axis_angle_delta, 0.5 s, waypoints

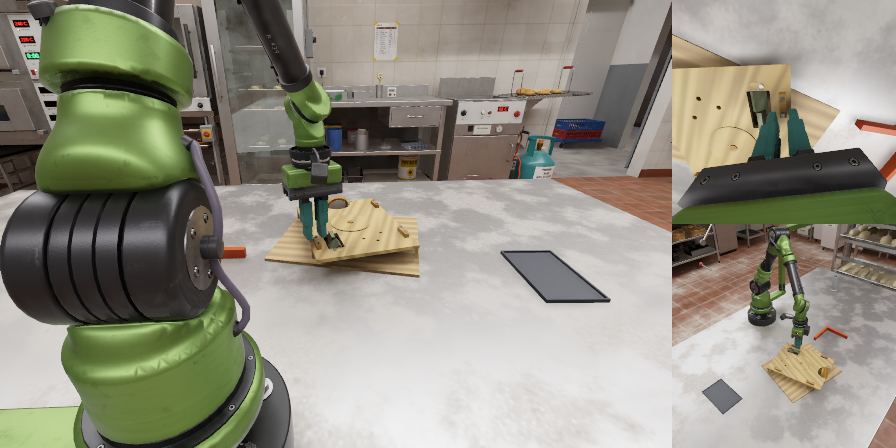R 346 -96 58, 0 0 -100, -36 93 0, 16. Camera -174 -122 314, 90 -2 -43, -3 -100 -1

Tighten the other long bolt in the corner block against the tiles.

position: -0.4 0.4 0.0; rotation: 0.01 0.01 1.00 44.4; gripper: 1.4
